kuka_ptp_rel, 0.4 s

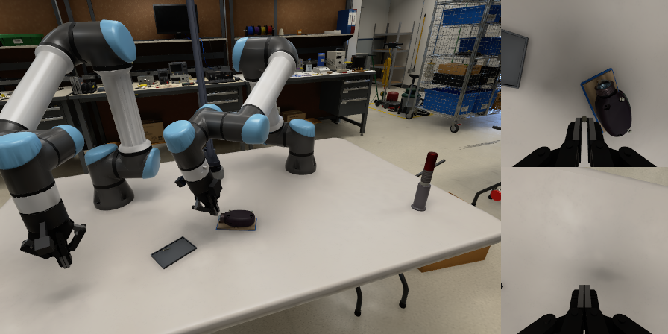R joints -18 5 118 123 90 -30, 545 -438 133, 0 0 -100, 20 -98 -1, 0. L joints 42 31 83 95 94 -92, 428 -66 112, -18 25 -95, -68 66 31, 6. Camera 1143 -149 581, -87 25 -43, 30 95 -4

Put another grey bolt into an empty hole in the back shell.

L: PTP_REL {A1 -9.47, A2 -6.38, A3 10.43, A4 3.69, A5 -11.87, A6 -14.74}
L: GRIP(0.1)
